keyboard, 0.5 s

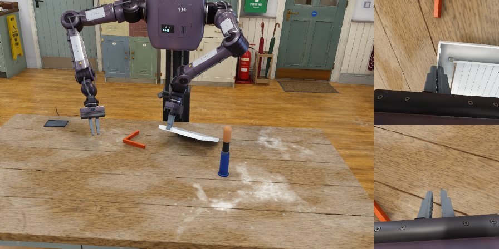R -407 755 1505, 21 82 -53, -93 0 -37, 14. L -61 742 1557, -21 90 -39, 43 44 79, 2. Base. Camera 862, 2 42 91, 100 -4 0

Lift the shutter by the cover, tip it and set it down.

L> a12 f72 s24 i16 l9 x2
